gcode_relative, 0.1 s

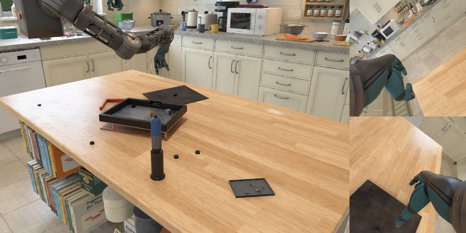R 585 -129 130, 4 -37 -93, -7 92 -37, 72, tips 15 -13 123, 15 106 123, 6 43 74, -10 40 66. L 509 331 444, 0 0 -100, -99 -17 0, 16, tips 17 -25 107, 17 -68 107, 6 -43 74, -10 -41 66. Base. Camera -241 -1556 521, 50 78 -38, 84 -54 -1

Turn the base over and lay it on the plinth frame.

T1 G91 G1 X0.0 Y-3.4 Z-1.1 A0.7 B0.2 C0.0 S54.2
T1 M100 (thumb) 0.0 6.0 -1.0
T1 M100 (index) 0.0 -9.0 -5.0
T2 G91 G1 X0.0 Y0.0 Z0.0 A0.0 B0.0 C0.0 S15.7
